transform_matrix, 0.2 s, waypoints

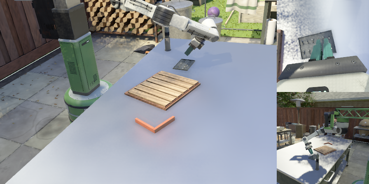R 697 112 834, -60 6 -79, 9 100 0, 10. Base. Camera 1254 -1514 1559, -44 75 -50, 89 45 -10
matrix: -0.791 0.095 -0.605 0.697 0.075 0.996 0.057 0.112 0.607 -0.001 -0.794 0.834; gripper: 0.010
base: 0.000 0.000 0.000

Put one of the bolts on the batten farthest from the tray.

matrix: -0.643 -0.045 -0.764 0.701 -0.031 0.999 -0.033 0.119 0.765 0.002 -0.644 0.831
